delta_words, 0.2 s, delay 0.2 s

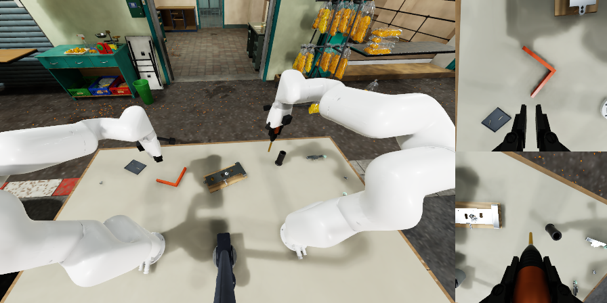R 236 507 571, 1 100 0, 89 -1 46, 35. L -355 607 486, 0 100 0, 36 0 -93, 13. Camera 805, 0 76 65, 100 0 0

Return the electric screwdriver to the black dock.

R right 84 down 19 away 17 tipaway 0 close 15 L right 0
